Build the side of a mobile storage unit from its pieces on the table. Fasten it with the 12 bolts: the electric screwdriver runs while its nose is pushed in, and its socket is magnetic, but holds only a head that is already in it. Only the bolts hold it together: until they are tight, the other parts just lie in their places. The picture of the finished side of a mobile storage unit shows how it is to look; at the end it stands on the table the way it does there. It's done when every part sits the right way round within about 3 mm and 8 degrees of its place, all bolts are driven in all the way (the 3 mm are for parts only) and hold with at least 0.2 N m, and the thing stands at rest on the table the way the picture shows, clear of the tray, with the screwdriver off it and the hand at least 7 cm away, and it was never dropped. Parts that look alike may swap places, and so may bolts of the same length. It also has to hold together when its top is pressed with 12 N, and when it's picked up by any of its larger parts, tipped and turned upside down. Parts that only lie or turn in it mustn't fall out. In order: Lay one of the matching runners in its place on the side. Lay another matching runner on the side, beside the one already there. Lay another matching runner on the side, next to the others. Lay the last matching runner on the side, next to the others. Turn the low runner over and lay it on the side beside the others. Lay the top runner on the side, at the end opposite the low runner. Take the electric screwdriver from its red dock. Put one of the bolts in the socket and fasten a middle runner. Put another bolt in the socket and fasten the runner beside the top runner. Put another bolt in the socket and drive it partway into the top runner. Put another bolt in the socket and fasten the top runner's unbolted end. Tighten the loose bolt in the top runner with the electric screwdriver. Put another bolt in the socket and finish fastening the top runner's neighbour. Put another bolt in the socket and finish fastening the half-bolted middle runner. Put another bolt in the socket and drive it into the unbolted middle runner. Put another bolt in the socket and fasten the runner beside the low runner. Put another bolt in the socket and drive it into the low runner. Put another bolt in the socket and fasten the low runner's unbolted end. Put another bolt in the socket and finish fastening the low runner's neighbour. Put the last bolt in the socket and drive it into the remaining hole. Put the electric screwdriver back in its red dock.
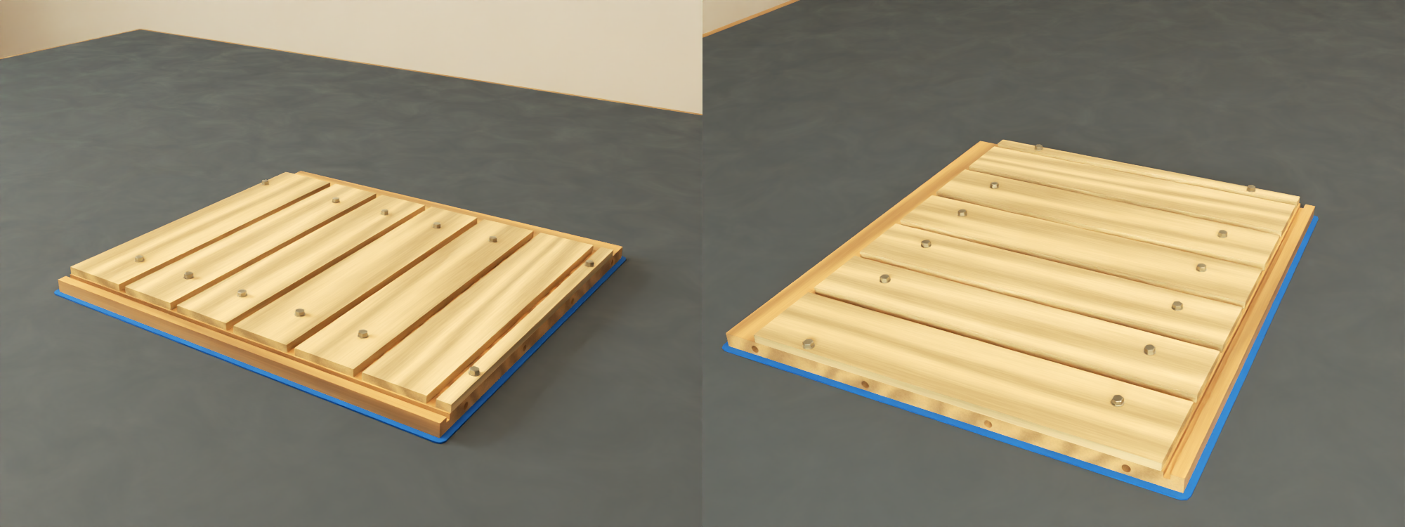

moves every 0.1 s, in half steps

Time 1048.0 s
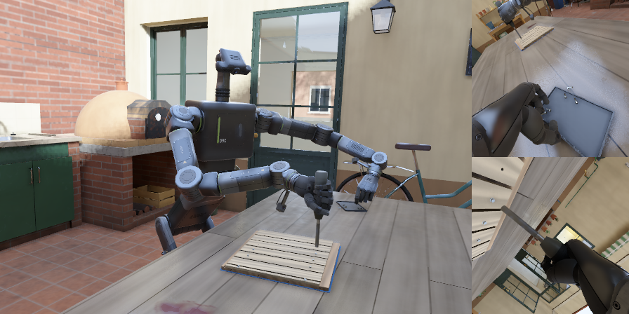C508 R563566482495509401599515497000t535563603i520537570m505535570r491531565l479530563e466566545 L643604635483598512555499583022t517479607i517428608m506456574r490460566l479461560e611531691

L498492487500522504500t501493499i501506499
L497492486499522503500i500505500
Rr499512488l499512484 L495492485497524504500t500496500i500505500
L497492484497524504500t499499500i500502499
Rl500512484 L498492483497522504500t500495497i502510495m500500498r500500498l500500498
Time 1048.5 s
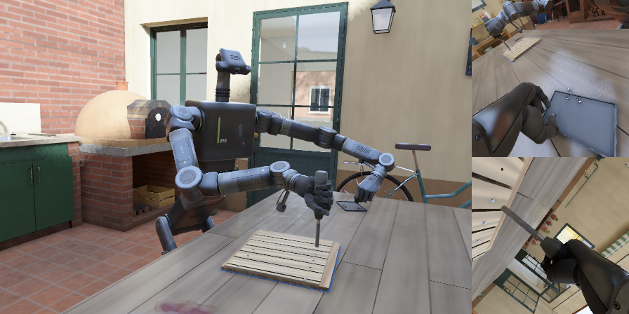C508 R563566482495509401599515497000t535563603i520537570m505535570r491531565l479530563e466566545 L643603631482597515572503569008t517469607i518437608m506456574r490460566l479461560e613534680

Rm501508488 L497492484499522503500t502486492i504517490m500500497r500500497l500500497
L495492485499524503500t502482490i504520489m500500497r500500497l501500497
Rl499511484 L495492485499524503500t502488494i502510496m500500497r500500497l501499497
L495492489499518503500t499506505i498491506m500500502r500500502l500500502
Lm500500502r500500502l500500502
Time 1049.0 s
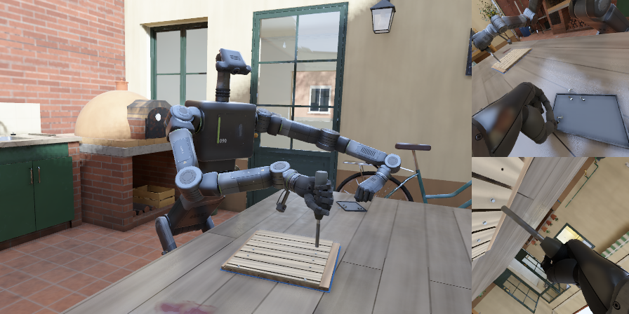C508 R563566482495509401599515497000t535563602i520537570m506535570r491531565l479530563e466566545 L643601627482597517584507553000t518460603i520448603m506457570r490460563l479460556e612535667

Ll500501503
Lm500500502r500500502l500500502
Rm500507487
Ri502509484l499511485 Lr500500501
hold
hold
hold
hold
Ri501509484
hold
hold
Rm500507487r499512487
hold
hold
hold
hold
hold
Rr498512488
hold
hold
hold
Rl499511485
hold
hold
hold
hold
hold
hold
hold
Rr499513488
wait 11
